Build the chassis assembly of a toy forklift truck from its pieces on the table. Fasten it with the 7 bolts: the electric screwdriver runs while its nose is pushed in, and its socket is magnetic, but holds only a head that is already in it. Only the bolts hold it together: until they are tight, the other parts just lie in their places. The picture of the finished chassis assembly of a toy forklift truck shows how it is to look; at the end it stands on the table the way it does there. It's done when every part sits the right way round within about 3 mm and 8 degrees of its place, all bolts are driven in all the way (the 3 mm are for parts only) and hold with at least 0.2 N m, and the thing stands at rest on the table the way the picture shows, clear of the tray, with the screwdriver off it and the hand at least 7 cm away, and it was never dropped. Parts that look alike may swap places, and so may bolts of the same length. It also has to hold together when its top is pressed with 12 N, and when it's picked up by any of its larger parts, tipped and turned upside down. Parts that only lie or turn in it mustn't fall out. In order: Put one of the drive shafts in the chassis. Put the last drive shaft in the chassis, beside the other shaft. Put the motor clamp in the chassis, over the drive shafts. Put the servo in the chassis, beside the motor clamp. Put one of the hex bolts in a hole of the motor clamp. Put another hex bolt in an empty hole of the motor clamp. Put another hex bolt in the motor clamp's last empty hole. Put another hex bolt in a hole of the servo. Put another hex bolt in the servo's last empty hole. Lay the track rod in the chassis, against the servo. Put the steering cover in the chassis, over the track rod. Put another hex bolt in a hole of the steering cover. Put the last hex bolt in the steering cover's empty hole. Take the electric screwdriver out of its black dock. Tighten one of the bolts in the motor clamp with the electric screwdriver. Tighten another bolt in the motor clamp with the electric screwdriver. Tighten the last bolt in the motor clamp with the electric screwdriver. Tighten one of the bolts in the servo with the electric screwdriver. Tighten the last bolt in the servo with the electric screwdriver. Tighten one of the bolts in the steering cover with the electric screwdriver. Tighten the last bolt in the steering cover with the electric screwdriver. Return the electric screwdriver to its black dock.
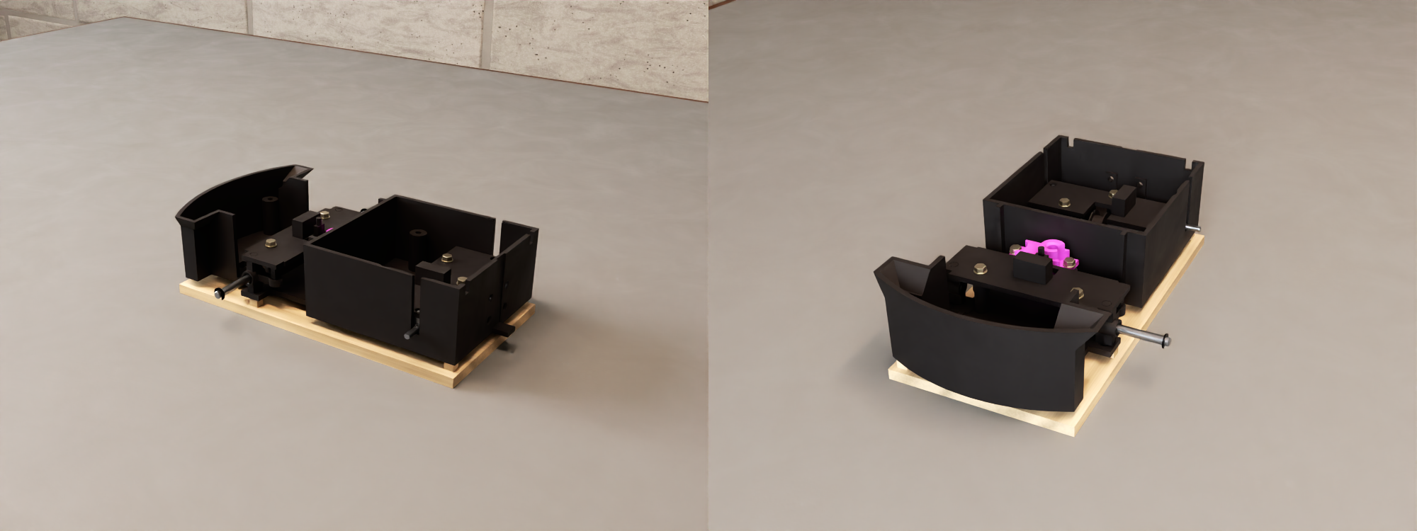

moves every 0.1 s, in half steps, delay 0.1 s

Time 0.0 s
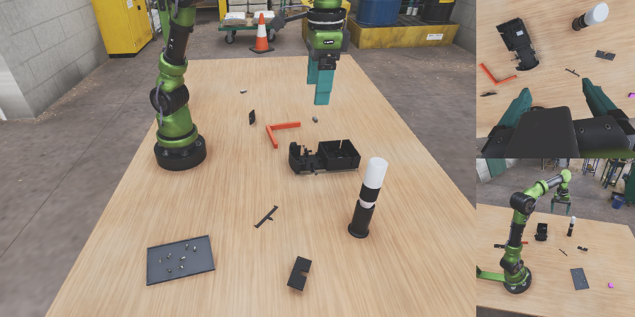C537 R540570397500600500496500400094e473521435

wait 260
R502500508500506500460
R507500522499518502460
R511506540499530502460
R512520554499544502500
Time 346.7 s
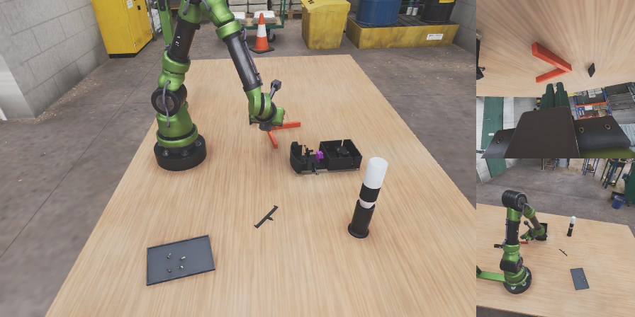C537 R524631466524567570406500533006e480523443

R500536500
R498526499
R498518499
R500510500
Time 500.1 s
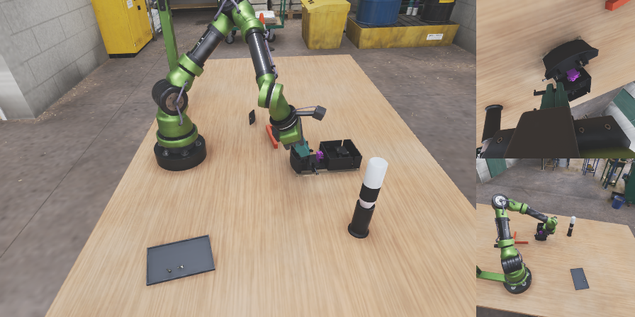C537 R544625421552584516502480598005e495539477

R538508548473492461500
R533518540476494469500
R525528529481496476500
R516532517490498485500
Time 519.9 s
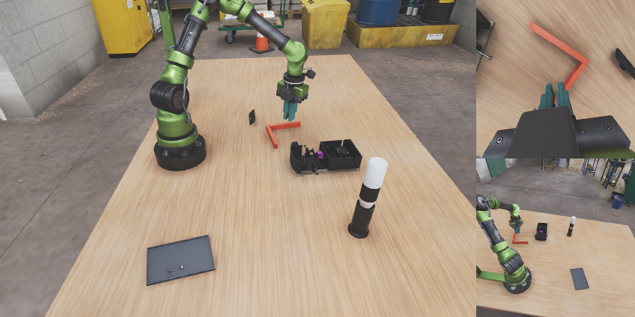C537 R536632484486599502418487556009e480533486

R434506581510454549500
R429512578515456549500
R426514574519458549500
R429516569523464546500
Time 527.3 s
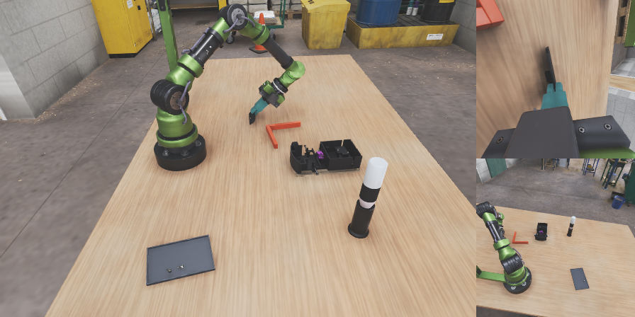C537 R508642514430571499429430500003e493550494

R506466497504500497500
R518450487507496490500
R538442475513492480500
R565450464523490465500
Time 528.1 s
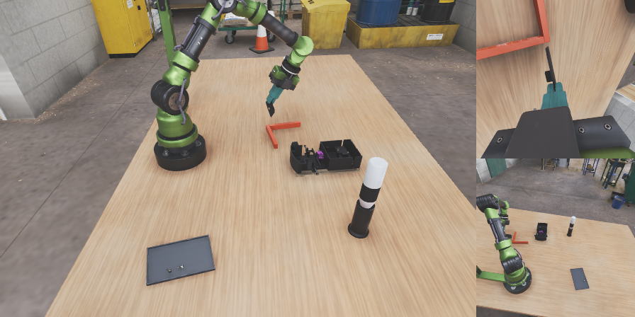C537 R526627504458590510411460478003e487534481

R606500450520478441500
R606508450517476439500
R607518448513476437500
R603528451510478439500
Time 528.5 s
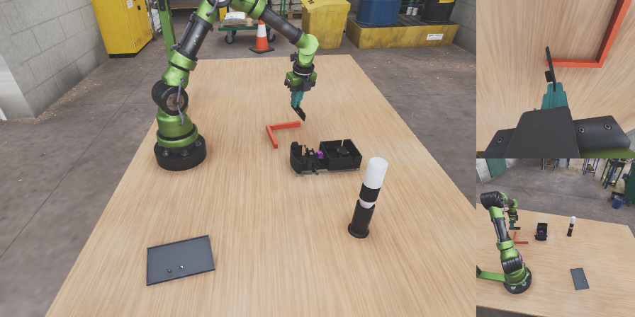C537 R549627493497598521409506459003e485530472

R594534455507480445500
R575544465504484454500
R550550475501490469500
R525546486500496482500
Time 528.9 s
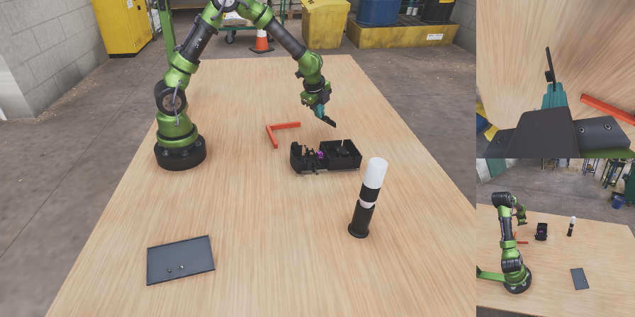C537 R570635483533590528427544447003e494533461

R509534496
R503518499
hold
R499502502500500500500
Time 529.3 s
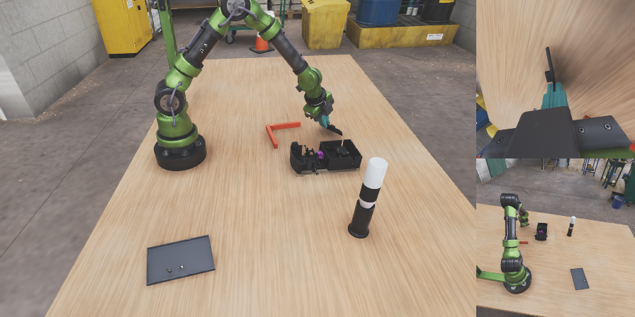C537 R573641481538588529430547446003e497535459

hold
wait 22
R498502499
R499504497
R499504497
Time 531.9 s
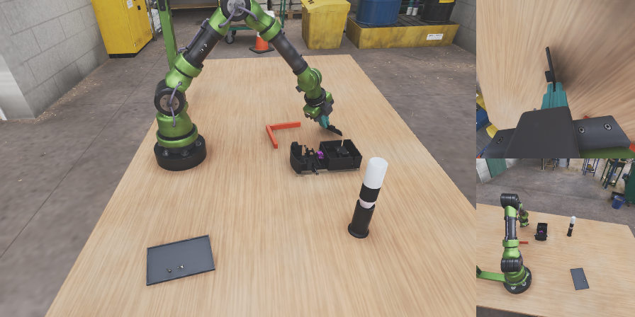C537 R572641481538588529430547446003e497535458

hold
R500502500
R500504500500500500515
hold
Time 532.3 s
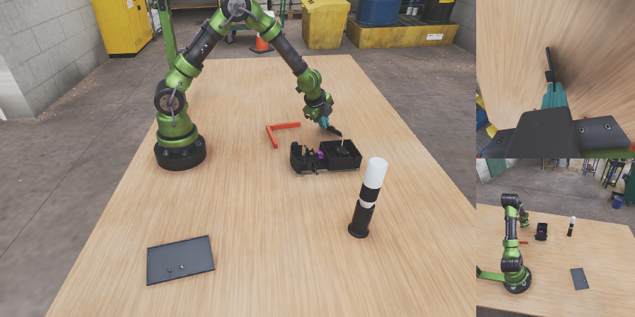C537 R572642481538588529430547446003e497535458

R500500500
hold
hold
hold
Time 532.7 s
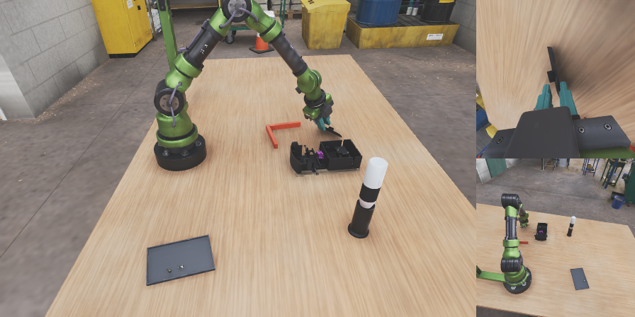C537 R572642481538588529430547446018e497535458

R500502500
R498506499
R496508495
R492508494
R489506494
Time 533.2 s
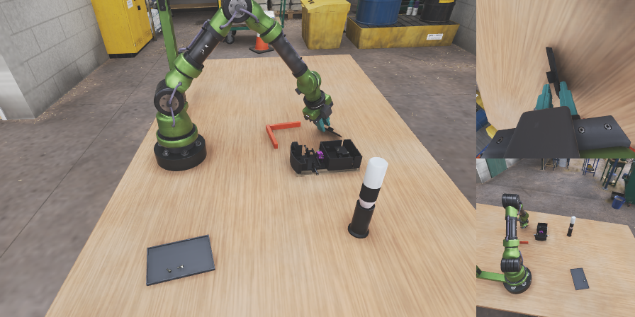C537 R572643481538588529430547446018e498535458

R489502492
R490500490
R489500492
R491500495
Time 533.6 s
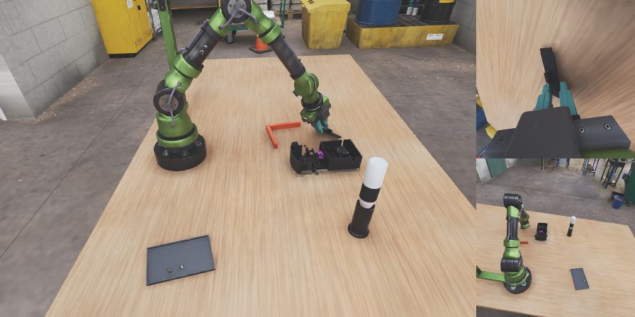C537 R569644479538588529430547446018e497534455

hold
hold
hold
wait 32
R500498500498498499500
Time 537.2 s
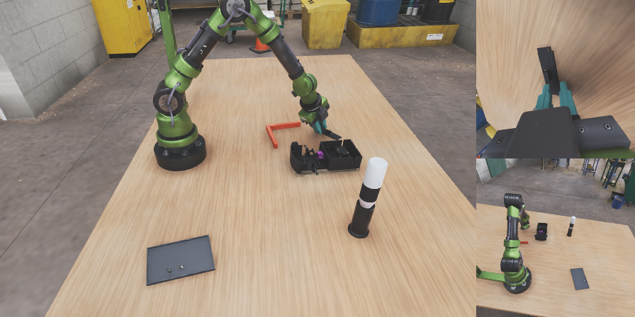C537 R569644478538588529430547446018e497534455

R501484498496494500500
R502470496491486500500
R505468496482468500500
R506478494473452499512
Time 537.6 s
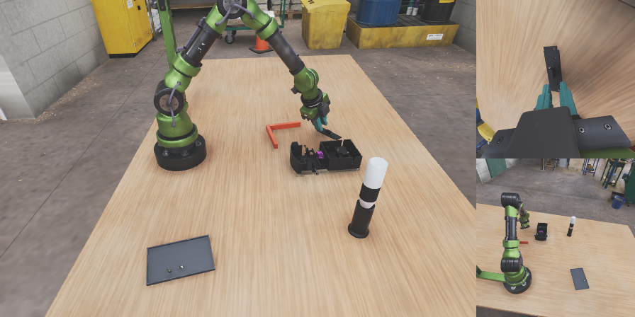C537 R569639478535590527438543435018e494532458

R507486495468444501500
R509492496469440504500
R512496495470438505500
R510498494472438506500
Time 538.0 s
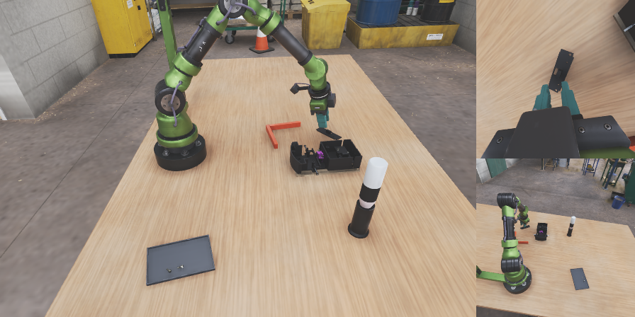C537 R571637477524595519468527409029e495534461

R511500497474438506500
R511500497476436507500
R511504497479434509500
R510506494481436510500
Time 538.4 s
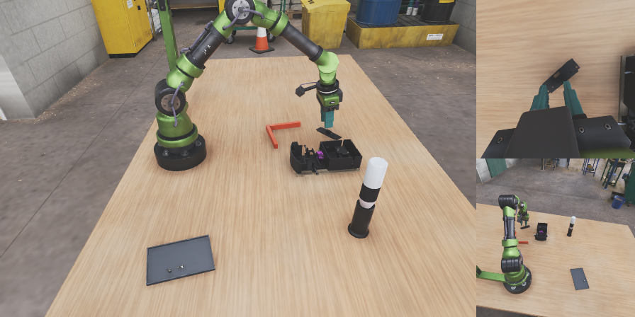C537 R573637476511599509519506402030e501539463

R510510494483440511500
R509512496486444513500
R506520497491458509500
R504524497494474506500
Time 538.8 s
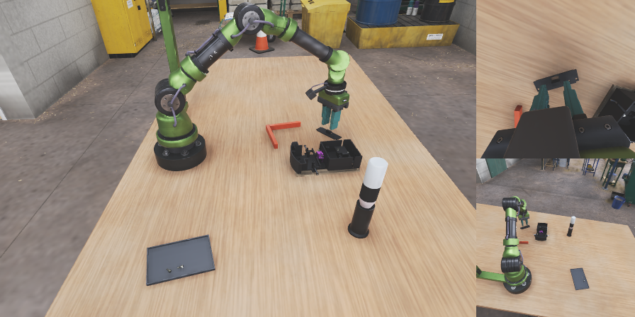C537 R575639475501600501553500415030e505545463

R500516500
hold
R500500500
hold
hold
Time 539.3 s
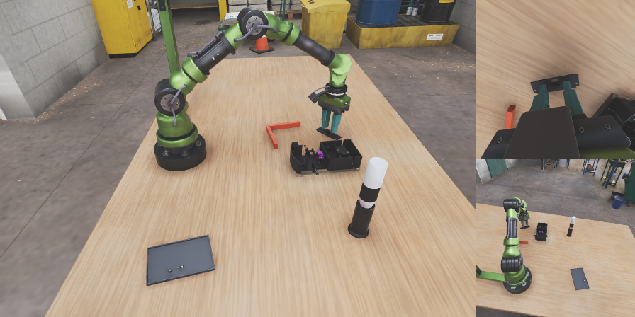C537 R575642475500600500559500420030e508548463

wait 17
R500502500
R500510500
R499514502501498498500
R500514500
R500510500
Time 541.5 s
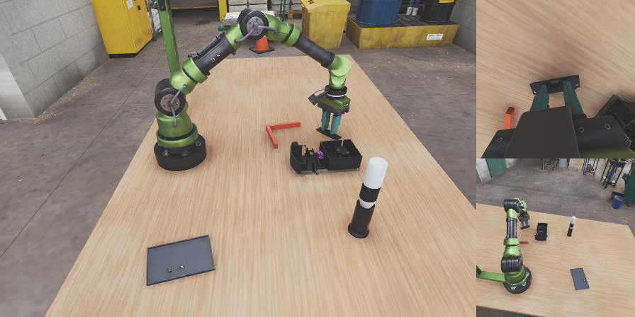C537 R575644475500600500560500420030e508548463

R500508500
R499506502
hold
hold
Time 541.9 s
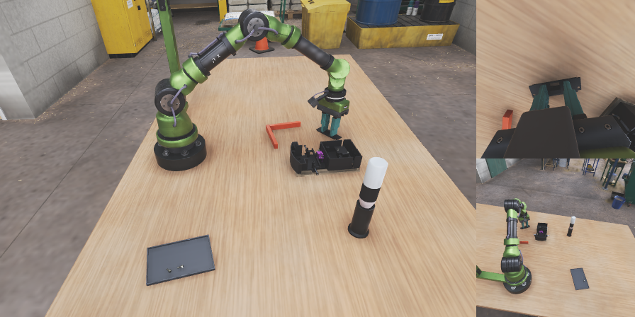C537 R575645475500600500560500420030e508549463

R500500500500500500470
hold
hold
hold
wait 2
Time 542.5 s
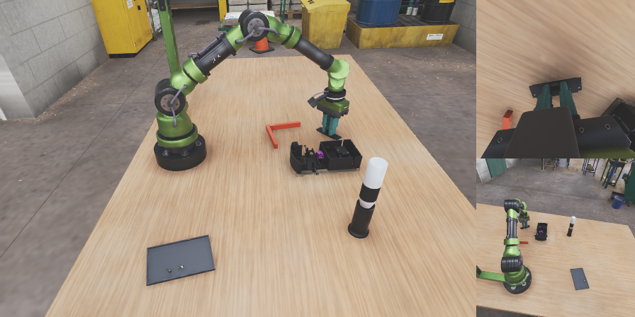C537 R575645475500600500560500420017e508549463

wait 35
R498494499
R498488499
R499478497500502500500
R497470494
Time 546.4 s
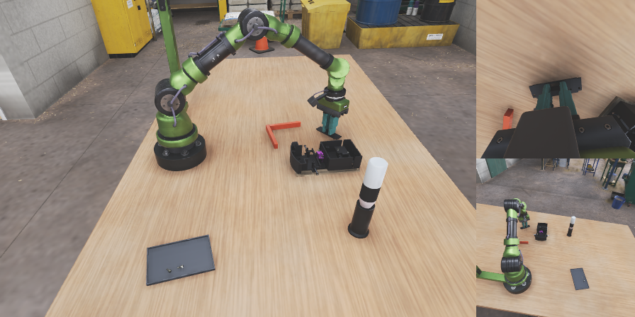C537 R575644475500600500560500420017e508548463

R485458476500510500500
R473448456500518500500
R463448433501526503500
R456454417501530503500
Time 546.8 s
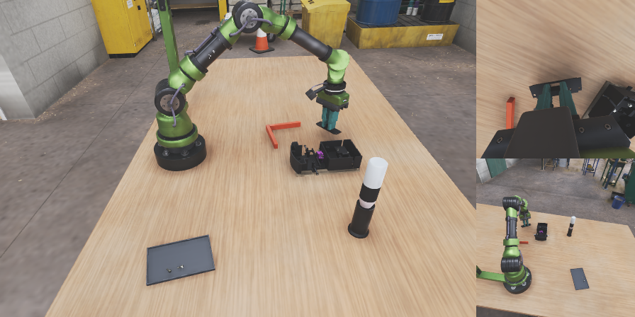C537 R571634468501600500552500415017e501539459

R451462408499532502500
R451470408499534502500
R451480406499536502500
R449490405499536502500
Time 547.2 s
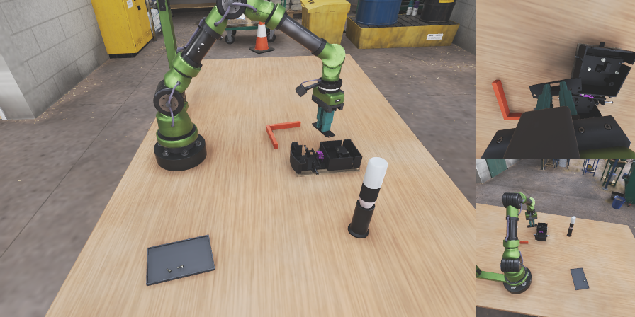C537 R562627451500600500533500406017e494532454

R458506414499532502500
R468522428500526500500
R481530456500514500500
R492530477500506500500e512508499
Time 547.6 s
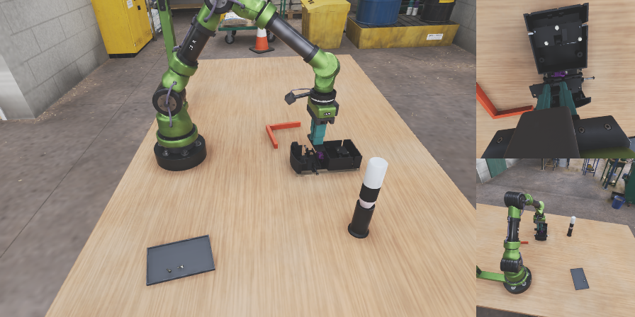C537 R552629432500600500508500400017e490529448

R498520495
R500506500
hold
hold
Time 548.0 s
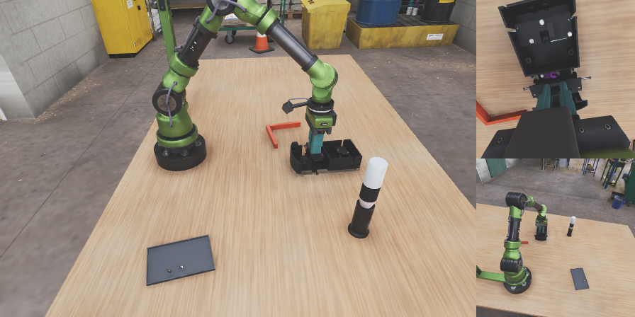C537 R552632430499600500507500400017e491530448

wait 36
R500504500
R497506501
R497506501
R499504502
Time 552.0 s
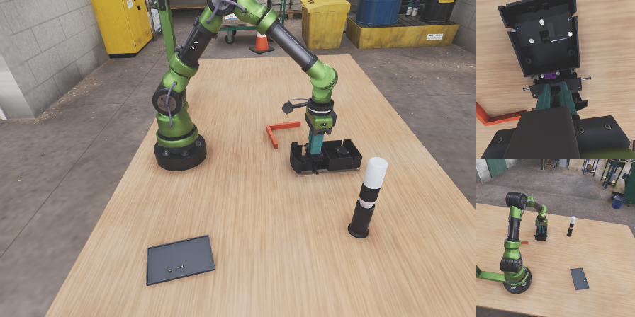C537 R551633430500600500507500400017e491530448

R500504500
R500504500
hold
hold
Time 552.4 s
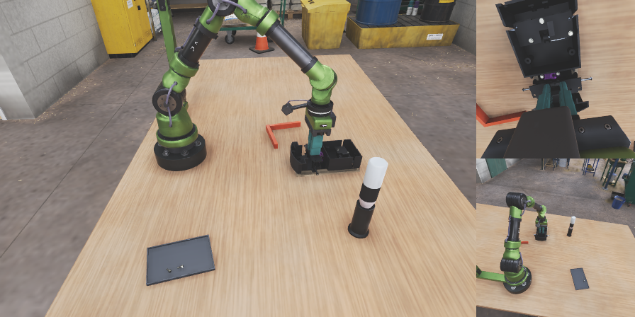C537 R551634430500600500507500400017e492530448

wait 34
R500504500
R500506500
R499508502
R499508502
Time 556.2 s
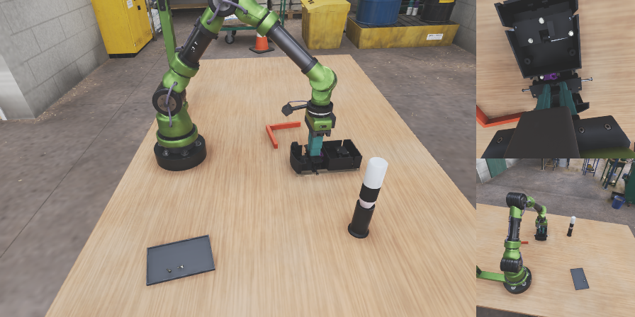C537 R551634430499600500507500400017e492530448

R500506500
R501504498
R501504498
R502504501
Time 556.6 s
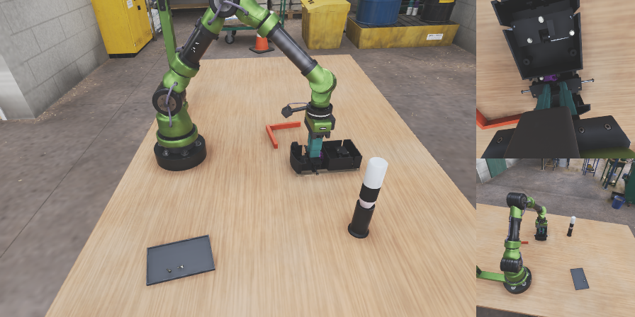C537 R551636430499600500507500400017e493531448

R501506503
R501506503
hold
hold
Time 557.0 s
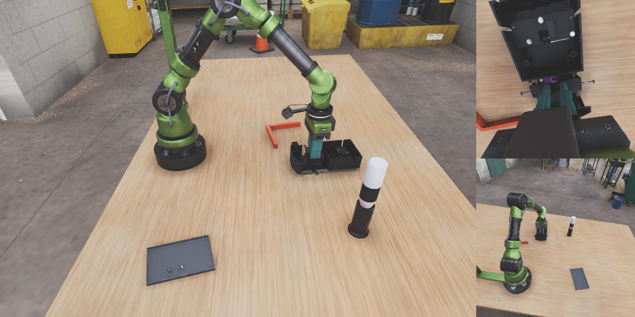C537 R552637431500600500507500400017e493531448

hold
hold
hold
hold
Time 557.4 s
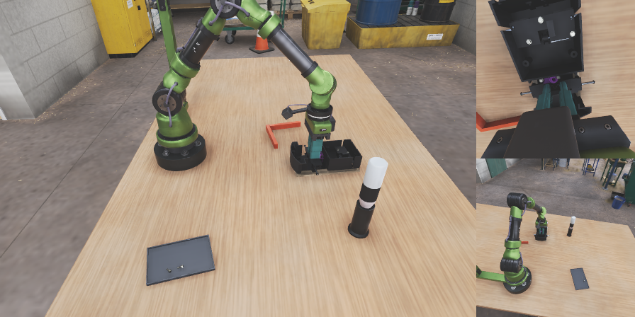C537 R552637431500600500507500400017e493531448

hold
hold
hold
hold
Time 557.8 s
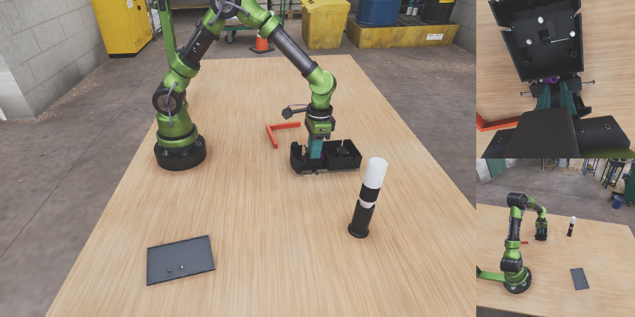C537 R552637431500600500507500400017e493531448

hold
hold
hold
hold
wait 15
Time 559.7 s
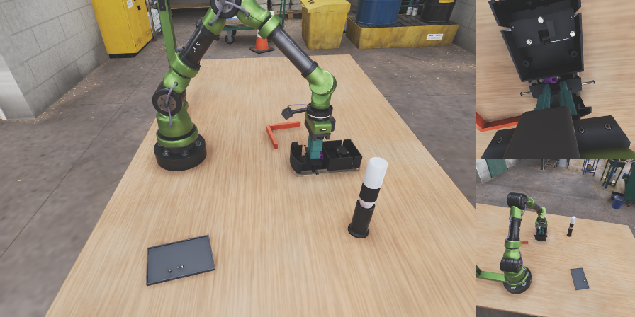C537 R552637431500600500507500400017e493531448

hold
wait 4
R500502500500500500515
R500502500500500500506
hold
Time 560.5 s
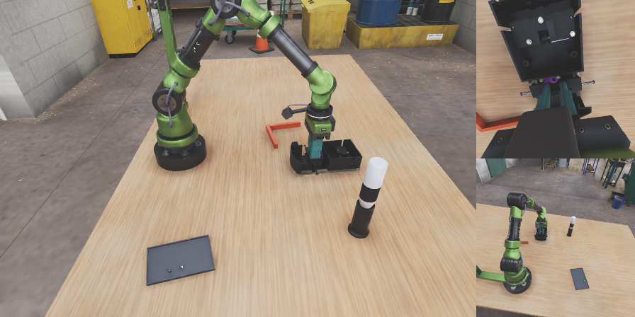C537 R552637431499600500507500400025e493531448

R500500500
hold
hold
hold
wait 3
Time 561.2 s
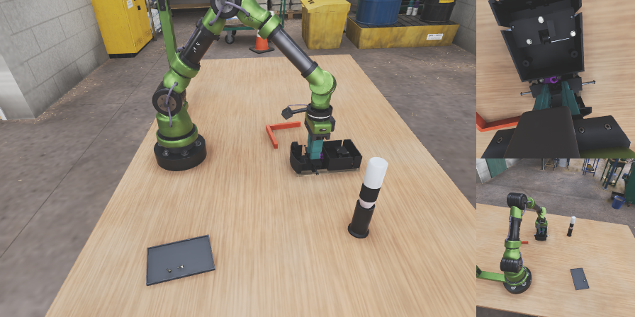C537 R552637431500600500507500400023e493531448

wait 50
R500486500
R501466498
R492460480500500504500
R481470456499500511503
R467484430498500517500
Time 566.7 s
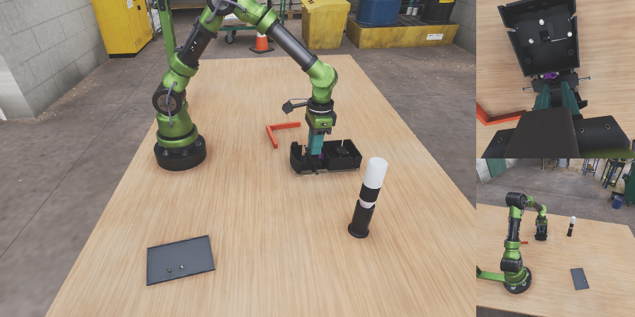C537 R550631428497600500507500400023e491529447

R458494414497498523500
R447498404497498528500
R441498403497498528500
R437500405497498528500
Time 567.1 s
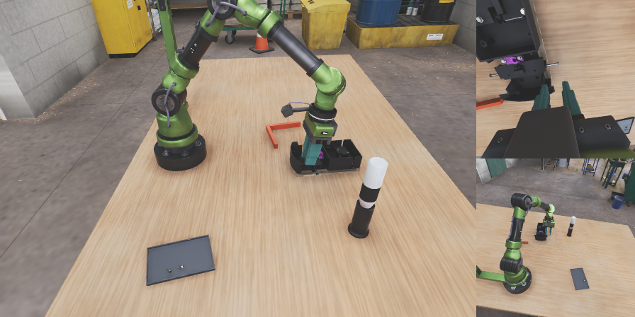C537 R541629409480598498508499400026e494532440

R434500408497498528500
R432502411497498528500
R431502413497498528500
R429502417497498528500
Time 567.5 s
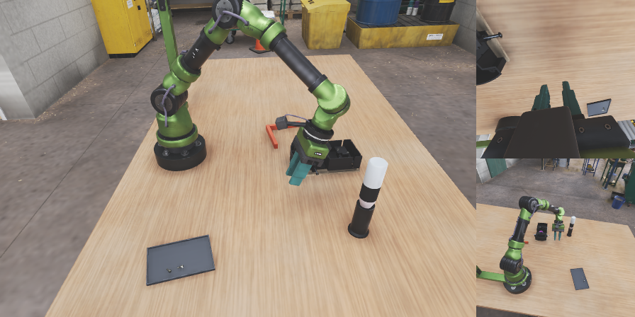C537 R526629390461592495510499400026e497537433

R423502420497498528500
R418504424497498528500
R415508425495498527500
R412510428495498527500
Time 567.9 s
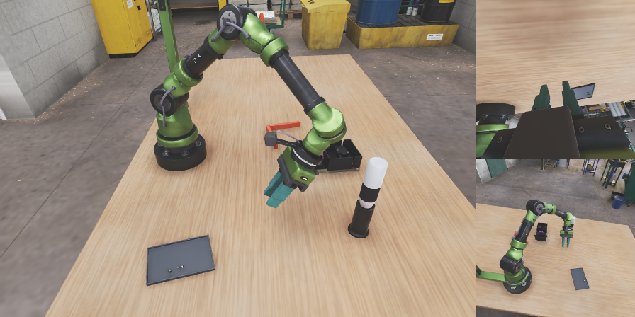C537 R512630375445583493511499401026e499541428

R409508433497498528500
R407508437497498528500
R406510438497498528500
R403514439497498528500
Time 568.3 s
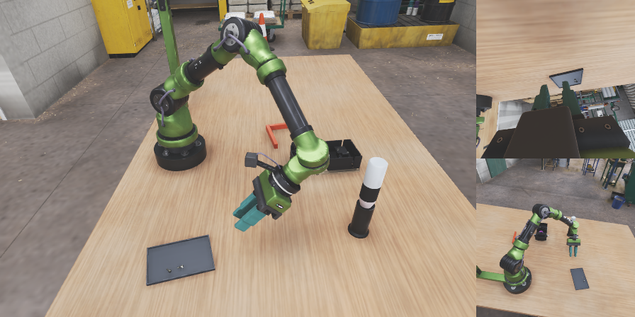C537 R490632358428569490513499401026e501548419

R401516440497500528500
R404520446498500526500
R413522456498498521500
R435522470498498517500
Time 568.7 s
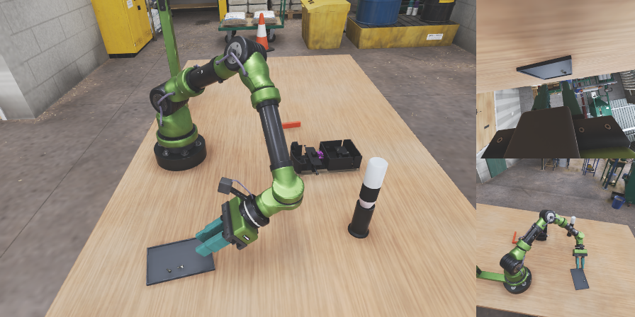C537 R469636346416553489513500401026e502557410

R461524484499498511500
R482516491
R495506497499500502500
hold
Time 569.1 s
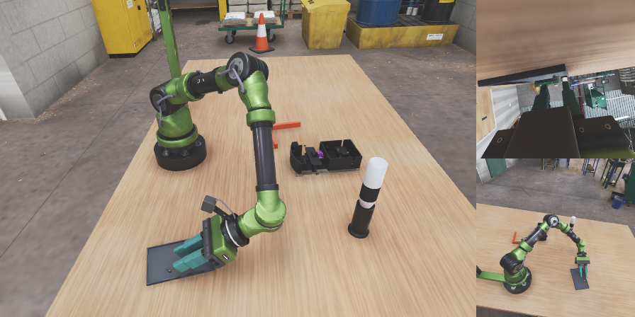C537 R461640343413547488514500401026e503562408

hold
R500500500
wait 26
R500500500500500500487
hold
hold
hold
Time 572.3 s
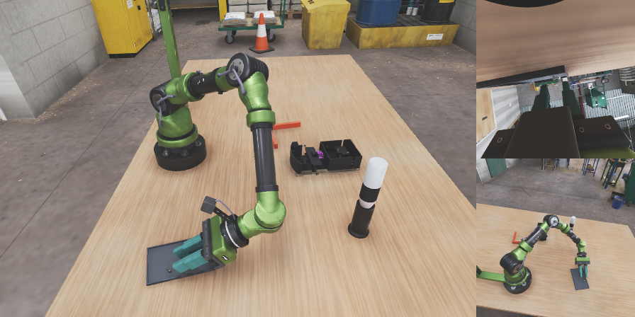C537 R461640343412547488514500401026e503562408

hold
hold
R501502498500498500500
R504508497500492500500
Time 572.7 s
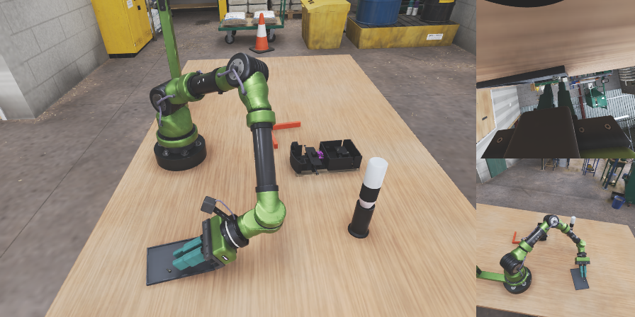C537 R461640343413547488514500401013e503562408

R504510500500490500500
R502510501500492500500
R500508500500494500500
R500506500500494500500
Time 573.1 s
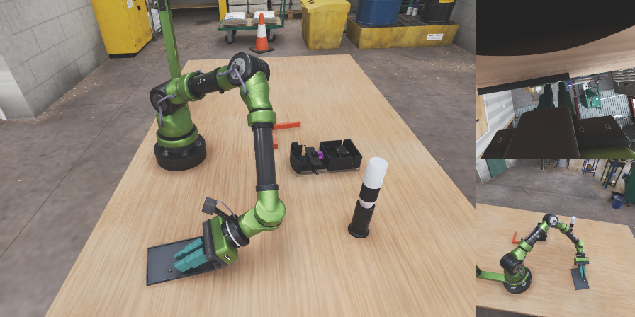C537 R462642342414547482521500402013e504562409

hold
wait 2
R500500500500500500487
hold
hold
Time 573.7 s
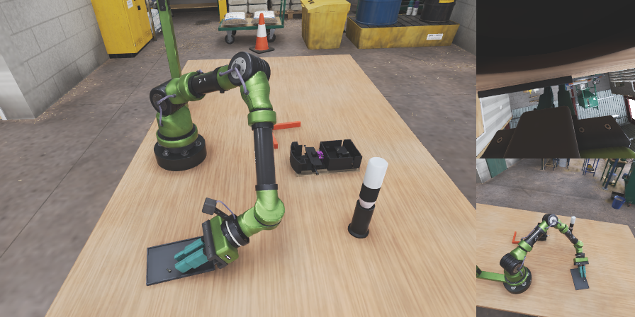C537 R462642343414547480522500402012e504561409

hold
hold
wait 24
R500496500
R500492500
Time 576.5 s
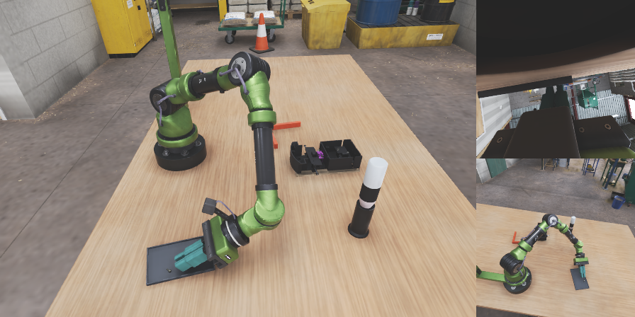C537 R462642343414547480522500402006e504561409

R502484501
R504474502498500499500
R523468508493502492500
R550466517486508484500
